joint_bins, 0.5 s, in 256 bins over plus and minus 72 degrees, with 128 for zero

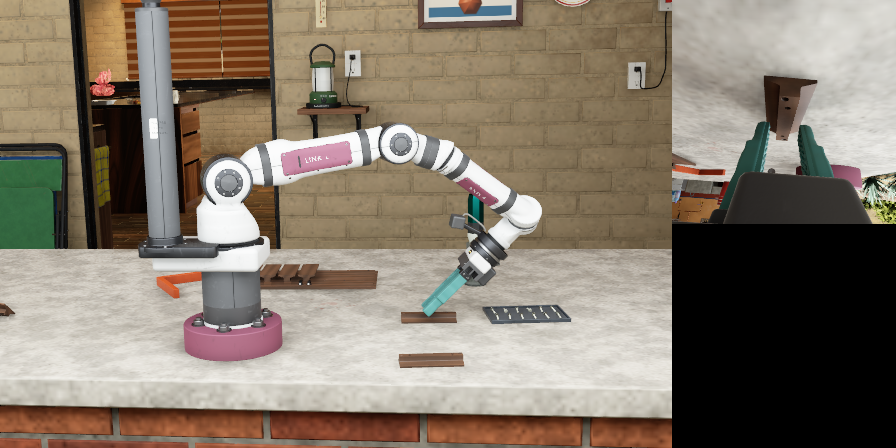R joints 71 74 52 -30 120 -29, 162 -339 27, -5 71 -71, -100 -7 0, 26. Camera -1460 -347 487, 98 11 -18, 11 -99 -2

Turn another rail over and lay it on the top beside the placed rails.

128 128 128 129 127 127 29
